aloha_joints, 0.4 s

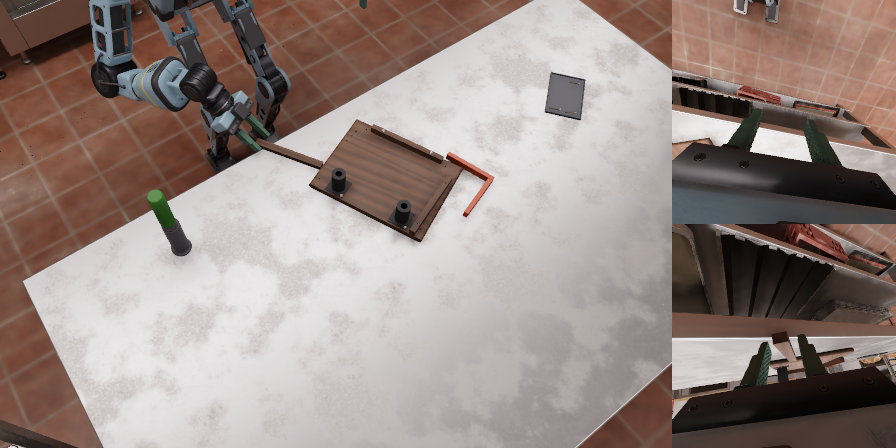R joints 36 23 -19 121 -154 72 0, 513 -161 779, 60 36 -71, -51 86 0, 38. L joints 94 62 -57 129 -92 106 -117, 397 284 931, 0 0 -100, 0 100 0, 60. Torso joints 384. Base. Camera 1350 -533 1961, -39 29 -88, 58 81 1
[1.645, 1.084, -0.991, 2.249, -1.602, 1.842, -2.036, 0.54, 0.625, 0.400, -0.336, 2.104, -2.681, 1.259, 0.003, 0.35, 0.384, 0.000, 0.000, 0.000]

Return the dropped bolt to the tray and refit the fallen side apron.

[1.645, 1.084, -0.991, 2.248, -1.602, 1.842, -2.036, 0.54, 0.626, 0.399, -0.338, 2.102, -2.683, 1.259, 0.002, 0.00, 0.384, 0.000, 0.000, 0.000]
